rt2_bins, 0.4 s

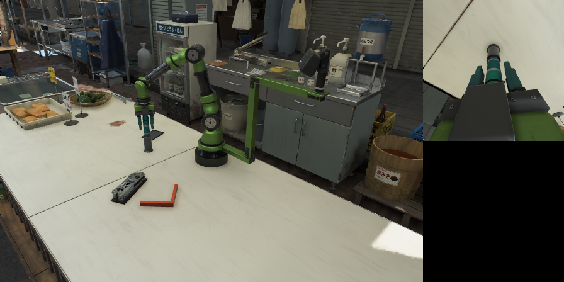R 182 -289 138, 0 0 -100, 87 -50 0, 48. Camera 954 982 785, -62 -64 -45, -72 69 1

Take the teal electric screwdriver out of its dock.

0 128 128 127 128 128 128 234
